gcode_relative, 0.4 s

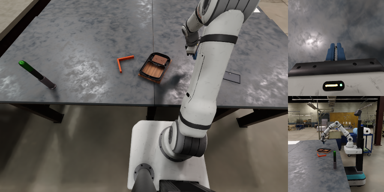R 609 -172 96, 1 -47 -88, -89 40 -22, 6. Base. Camera -12 153 658, 48 2 -88, 4 -100 0

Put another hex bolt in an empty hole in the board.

G91 G1 X25.8 Y77.7 Z2.2 A14.0 B-4.4 C-7.3 S0.2
